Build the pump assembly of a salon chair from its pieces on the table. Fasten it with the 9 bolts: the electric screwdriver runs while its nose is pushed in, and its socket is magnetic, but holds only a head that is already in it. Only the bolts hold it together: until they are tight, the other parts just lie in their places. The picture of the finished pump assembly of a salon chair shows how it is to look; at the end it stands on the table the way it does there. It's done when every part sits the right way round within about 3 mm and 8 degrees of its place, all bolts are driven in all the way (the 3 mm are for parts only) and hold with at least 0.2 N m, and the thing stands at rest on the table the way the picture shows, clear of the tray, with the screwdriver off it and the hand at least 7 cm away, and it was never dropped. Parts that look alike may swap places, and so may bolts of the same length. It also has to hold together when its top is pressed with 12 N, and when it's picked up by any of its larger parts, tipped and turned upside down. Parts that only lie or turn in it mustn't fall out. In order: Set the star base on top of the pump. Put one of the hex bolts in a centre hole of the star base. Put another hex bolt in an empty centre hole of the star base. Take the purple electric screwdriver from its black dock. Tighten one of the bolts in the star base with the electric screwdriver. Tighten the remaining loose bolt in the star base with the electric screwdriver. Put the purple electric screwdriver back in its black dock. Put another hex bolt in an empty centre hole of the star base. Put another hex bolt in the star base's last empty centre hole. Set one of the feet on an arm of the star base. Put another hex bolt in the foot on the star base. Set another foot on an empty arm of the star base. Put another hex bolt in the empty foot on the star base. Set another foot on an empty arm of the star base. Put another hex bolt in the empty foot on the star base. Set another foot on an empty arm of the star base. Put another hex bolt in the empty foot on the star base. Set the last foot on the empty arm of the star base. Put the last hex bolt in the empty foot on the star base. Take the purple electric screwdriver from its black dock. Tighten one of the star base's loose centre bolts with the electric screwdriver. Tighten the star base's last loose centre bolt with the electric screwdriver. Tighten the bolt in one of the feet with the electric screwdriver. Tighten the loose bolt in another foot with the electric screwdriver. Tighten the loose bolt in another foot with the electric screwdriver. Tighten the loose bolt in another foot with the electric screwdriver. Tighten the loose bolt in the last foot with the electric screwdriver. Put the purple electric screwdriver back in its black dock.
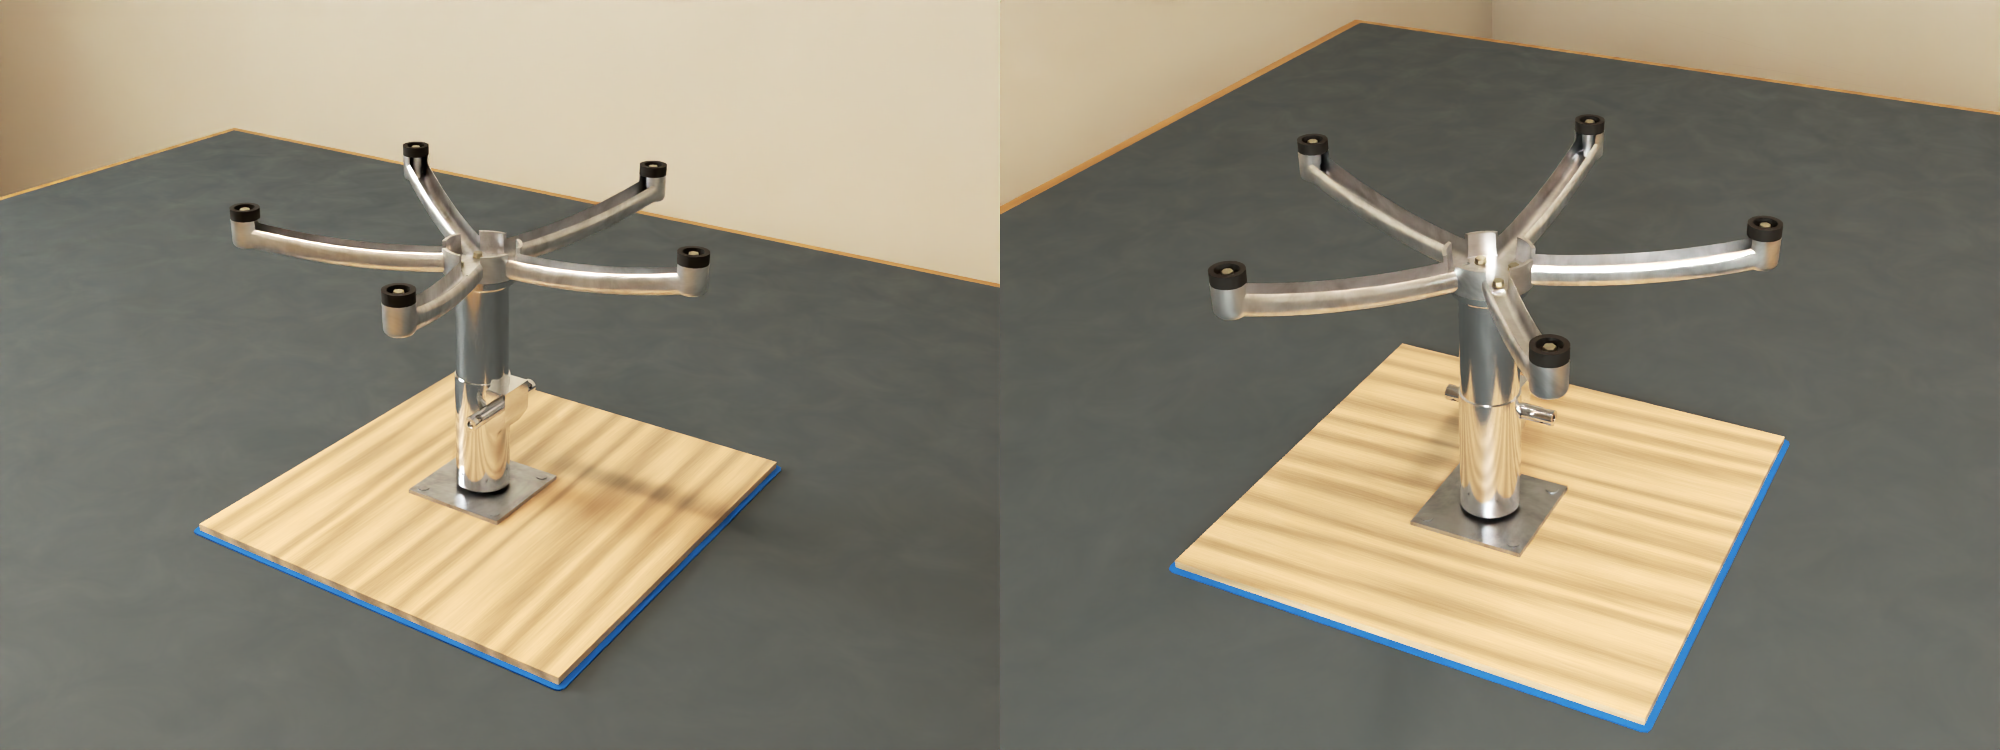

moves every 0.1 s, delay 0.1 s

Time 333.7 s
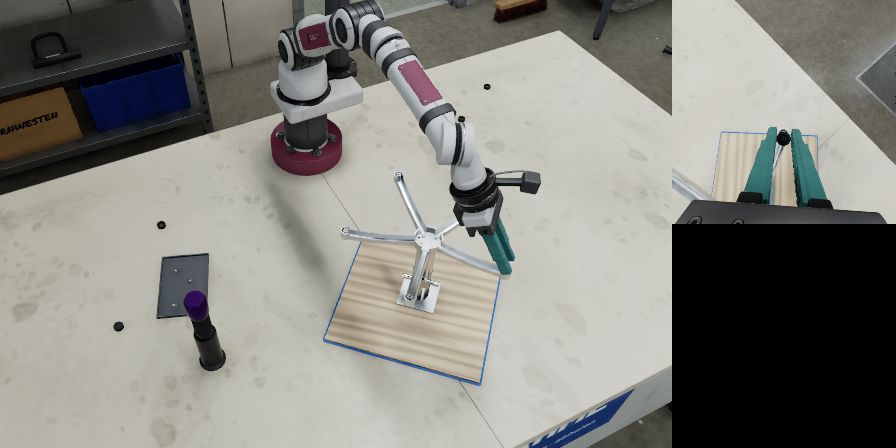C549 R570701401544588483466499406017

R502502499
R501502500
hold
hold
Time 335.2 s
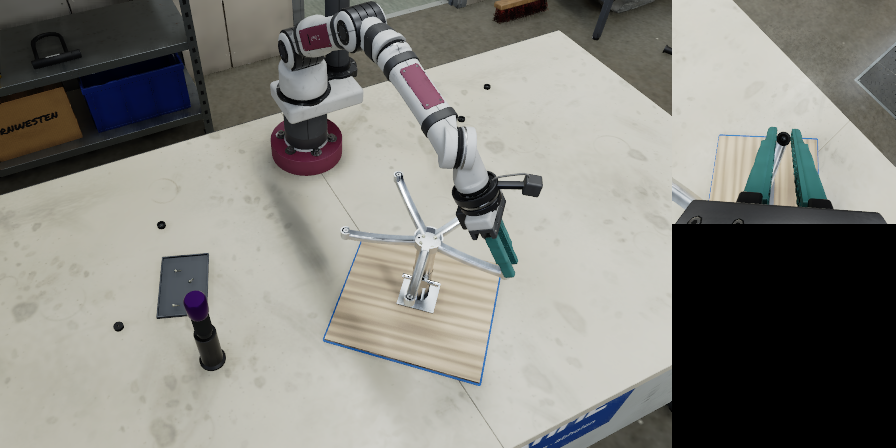C549 R571702400545587482466499406017

hold
hold
hold
hold
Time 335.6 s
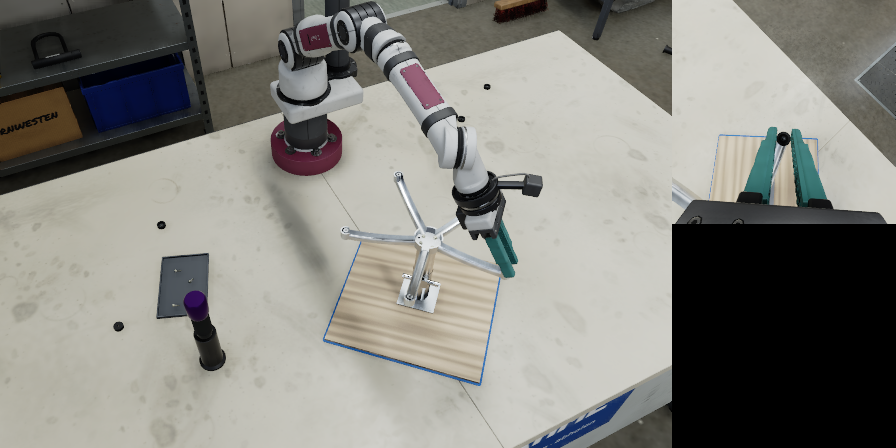C549 R571702400545587482466499406017

hold
hold
hold
hold
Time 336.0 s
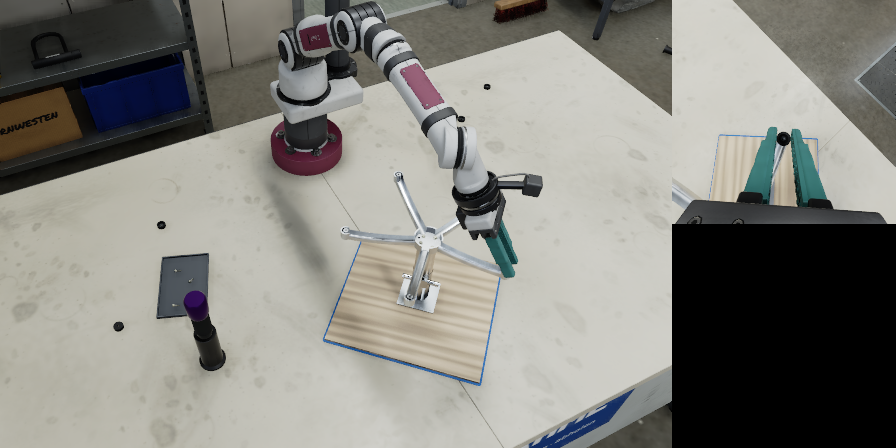C549 R571702400545587482466499406017

hold
hold
hold
hold
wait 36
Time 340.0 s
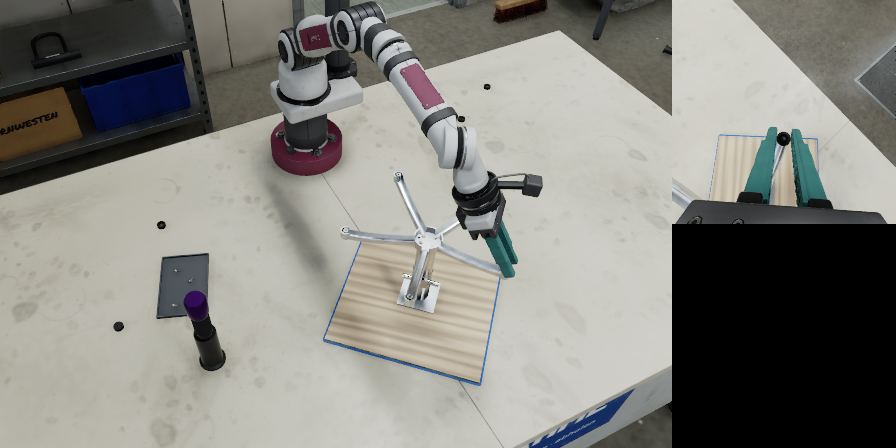C549 R571702400545587482466499406017

hold
R500502500500500501515
R500502500500500501510
hold
R500501500
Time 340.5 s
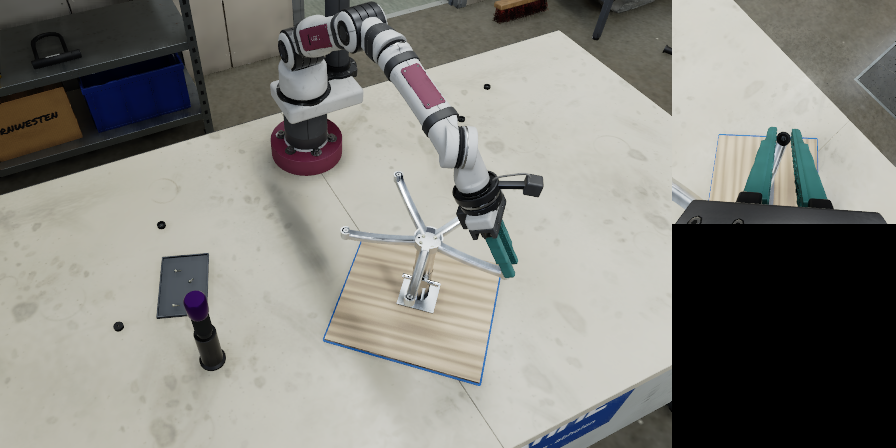C549 R571702400545588482466498406024

hold
hold
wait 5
R499498500
R499496501
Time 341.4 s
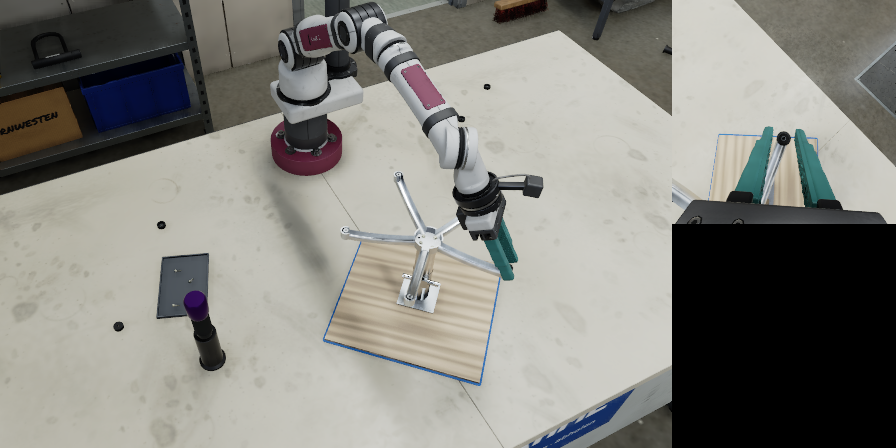C549 R571702400545588482466498406027

R496493502501501500500
R492491503501502500500
R482490503502505500500
R472490504503508501500
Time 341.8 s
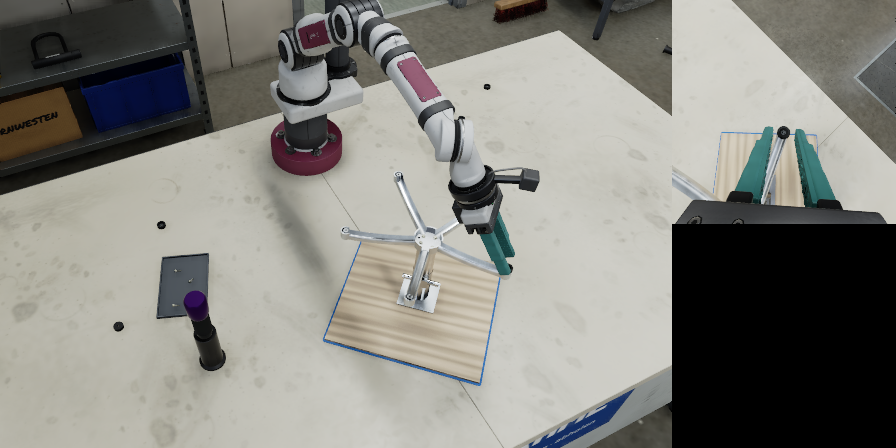C549 R569699401544588482464499407027

R462493505504512502500
R455497507505515502500
R451498508506516503500
R449498508506516503491
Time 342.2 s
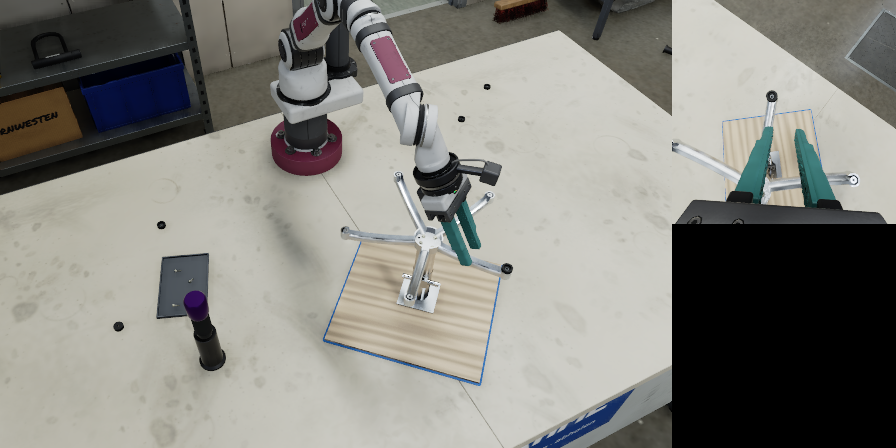C549 R552696403540589479447504415027

R449498508506516503500
R449499508506517503500
R448500509506517503500
R448501509506517503500
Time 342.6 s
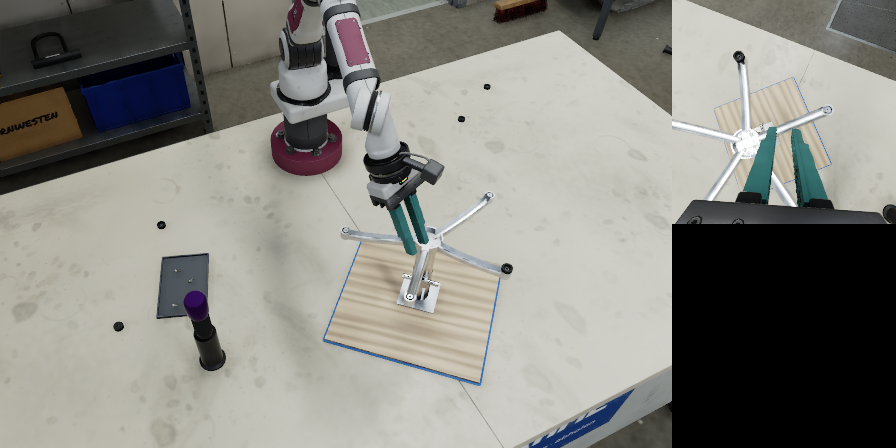C549 R530696407532592478428508431018

R449501509507517504500
R450501509507517504500
R450503508506516503500
R449508509506516503500
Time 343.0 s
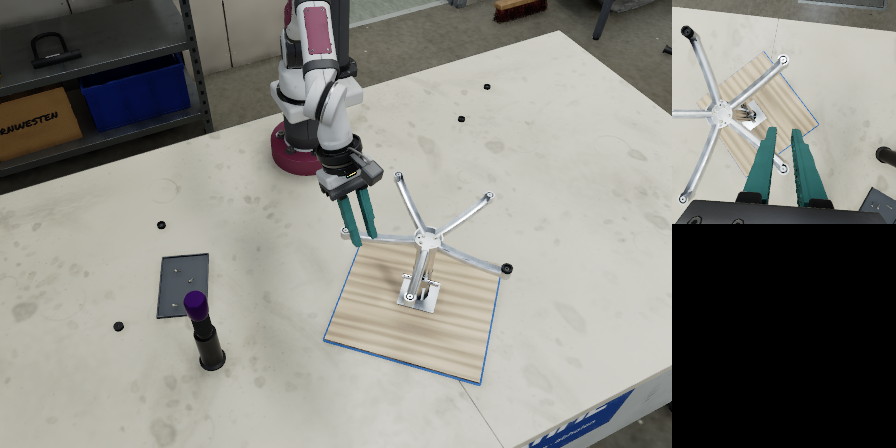C549 R509696410524595479413511451018

R450513509506516503500
R452518509505516503500
R454522509505515503500
R455524509505514503500
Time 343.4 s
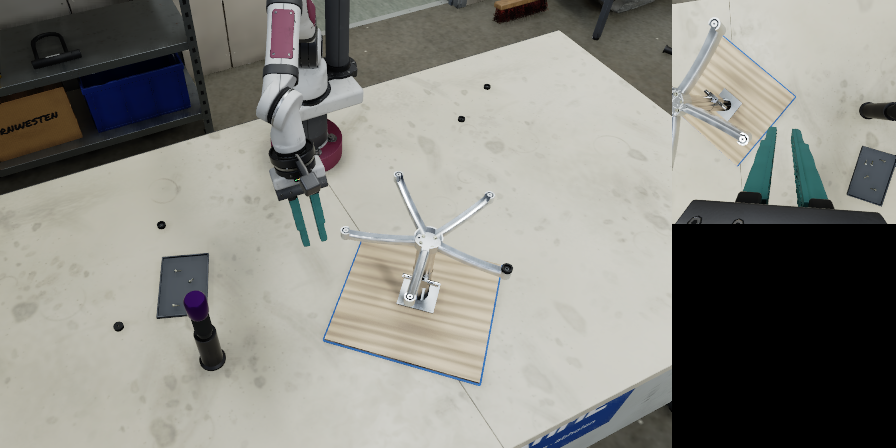C549 R489702414517597481404511473018

R455526508505514503500
R456527509505514503500
R457529509505514503500
R458531508505514503500
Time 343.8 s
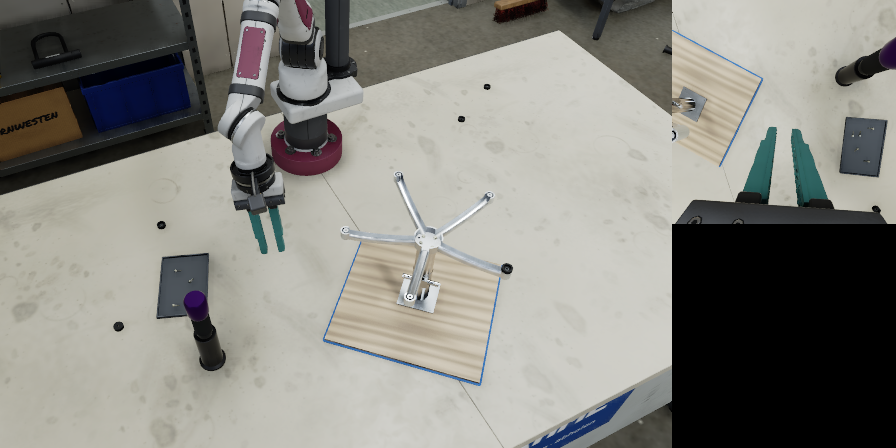C549 R470713418511598486401510493018

R458531508505514503500
R458529508505514503500
R458528509504514503500
R458529509504515503500
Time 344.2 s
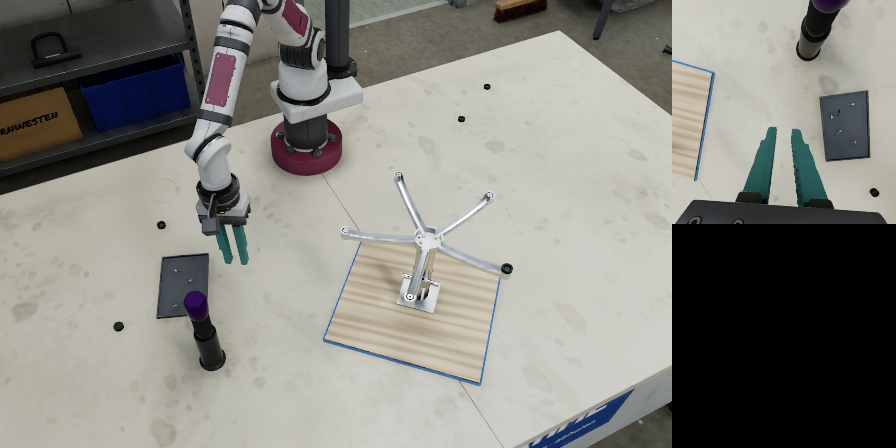C549 R452725421506599491401507514018

R457529510504514503500
R458528510505514503500
R463527508504513503500
R468527506503510503500
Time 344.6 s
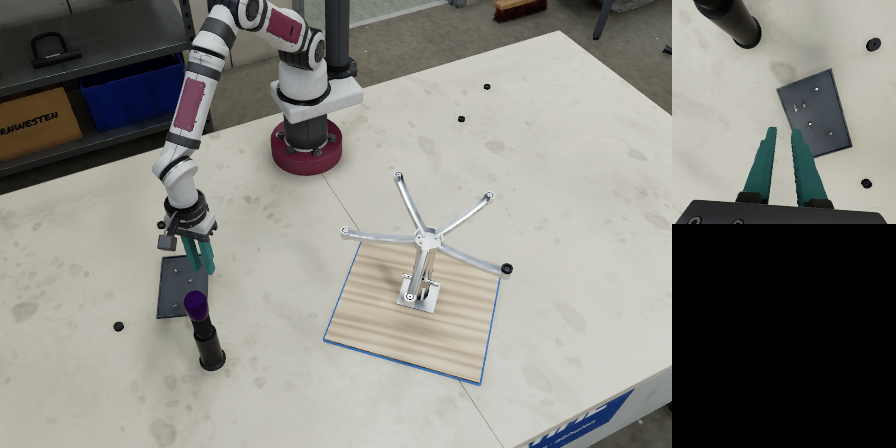C549 R435737425502600497406503534018

R476524504502507502500
R484519502501505501500
R492513500
R497508500500501501500
